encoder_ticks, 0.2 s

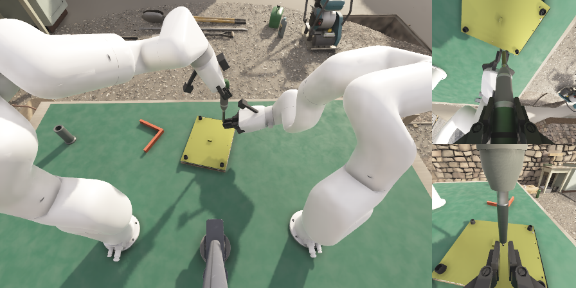R joints 29 13 -19 141 97 67 -150, 450 -65 120, 10 92 -37, 99 -11 0, 12. L joints 5 -4 31 116 27 49 122, 452 -38 300, 8 -46 -89, 98 18 0, 29. Camera -90 -1 795, 55 -1 -84, -2 -100 0
2382,2193,1835,3652,3146,2805,339,12,2108,2004,2403,3372,2359,2611,3438,29

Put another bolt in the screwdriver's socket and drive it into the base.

2382,2193,1835,3652,3147,2805,339,17,2107,2004,2402,3371,2359,2613,3437,0
